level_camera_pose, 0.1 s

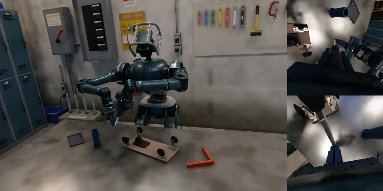R -251 586 1218, 18 96 -23, -77 -1 -64, 2. L -182 466 1136, -40 80 45, -55 -60 58, 36. Base. Camera 677, -3 32 95, 100 10 0
R437647555518596477423499436002 L454617534460580545445440558036 B500500500

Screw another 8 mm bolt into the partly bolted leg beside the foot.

R437646555519596477423499436000 L454616534460580545455440567000
